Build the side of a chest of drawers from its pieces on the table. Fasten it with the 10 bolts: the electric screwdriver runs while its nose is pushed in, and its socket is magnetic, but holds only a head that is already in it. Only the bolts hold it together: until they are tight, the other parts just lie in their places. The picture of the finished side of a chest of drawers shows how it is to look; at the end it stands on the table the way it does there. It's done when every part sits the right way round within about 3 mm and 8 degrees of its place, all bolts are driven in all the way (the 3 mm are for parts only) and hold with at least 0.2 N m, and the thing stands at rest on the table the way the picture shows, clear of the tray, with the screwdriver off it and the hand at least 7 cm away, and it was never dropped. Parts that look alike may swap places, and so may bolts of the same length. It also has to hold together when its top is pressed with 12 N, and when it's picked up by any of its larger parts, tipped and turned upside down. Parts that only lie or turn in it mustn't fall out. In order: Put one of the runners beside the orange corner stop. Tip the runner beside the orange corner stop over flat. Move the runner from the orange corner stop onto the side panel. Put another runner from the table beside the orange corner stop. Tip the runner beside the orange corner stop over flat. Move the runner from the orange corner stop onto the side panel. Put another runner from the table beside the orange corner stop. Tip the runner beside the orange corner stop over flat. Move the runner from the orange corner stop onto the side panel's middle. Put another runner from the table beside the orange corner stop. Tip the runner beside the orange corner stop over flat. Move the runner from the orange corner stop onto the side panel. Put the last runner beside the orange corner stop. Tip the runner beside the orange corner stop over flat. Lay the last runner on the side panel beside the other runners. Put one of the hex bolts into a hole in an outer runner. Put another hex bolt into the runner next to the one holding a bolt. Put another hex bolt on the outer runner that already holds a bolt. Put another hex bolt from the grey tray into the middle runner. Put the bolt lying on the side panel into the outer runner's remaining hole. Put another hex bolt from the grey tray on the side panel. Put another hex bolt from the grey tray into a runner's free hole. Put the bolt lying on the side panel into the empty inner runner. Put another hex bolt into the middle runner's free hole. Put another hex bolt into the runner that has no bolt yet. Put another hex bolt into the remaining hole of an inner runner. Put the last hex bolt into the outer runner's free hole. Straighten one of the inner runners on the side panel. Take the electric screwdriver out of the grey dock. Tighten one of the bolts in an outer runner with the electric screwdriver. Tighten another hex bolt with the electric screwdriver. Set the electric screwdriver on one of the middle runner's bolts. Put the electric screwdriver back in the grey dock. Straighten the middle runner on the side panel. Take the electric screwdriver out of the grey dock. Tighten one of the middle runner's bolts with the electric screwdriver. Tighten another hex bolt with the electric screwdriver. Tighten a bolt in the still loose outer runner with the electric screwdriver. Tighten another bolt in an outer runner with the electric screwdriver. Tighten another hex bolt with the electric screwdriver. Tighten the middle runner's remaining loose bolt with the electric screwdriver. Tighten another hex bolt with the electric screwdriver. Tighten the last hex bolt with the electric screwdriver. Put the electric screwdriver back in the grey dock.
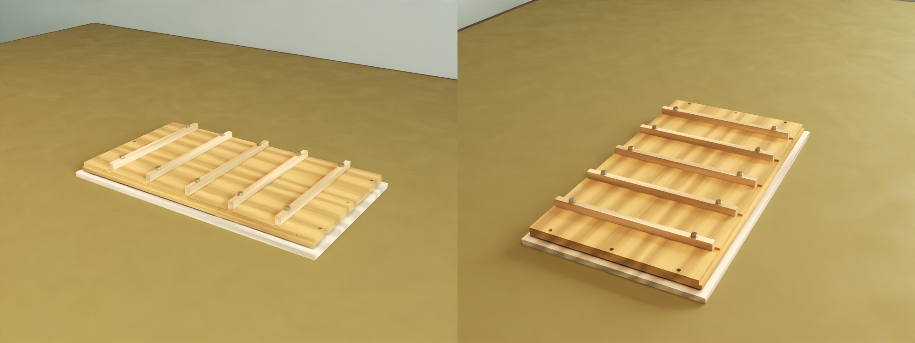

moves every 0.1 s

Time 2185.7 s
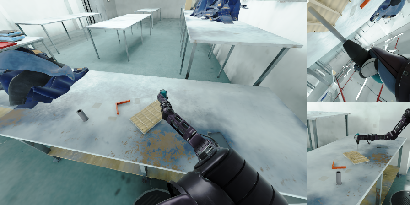C545 R522625397551498586414507551000t514538601i517543603m504539601r490540601l477552592e558619292 E466544

R497505499
R498504498
hold
hold
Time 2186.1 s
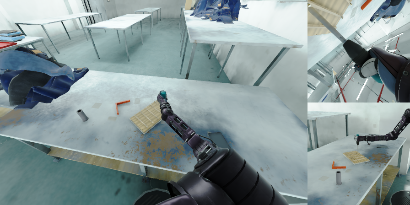C545 R521627397551499586414507551000t514538601i517543603m504539601r490540601l477552592e556619291 E466544

hold
Rr500499499
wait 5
R499499499
hold
Rt505519491
R499498499500500501500
hold
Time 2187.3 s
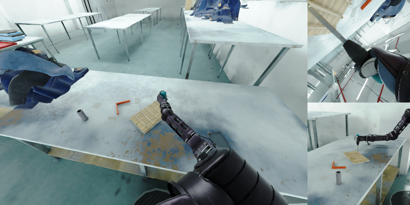C545 R521627397551499586414506551000t514538601i517543603m504539601r490539600l477552592e556620291 E466544

R498498499t504519491
hold
hold
hold
hold
Rr500501501
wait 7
R500499498
hold
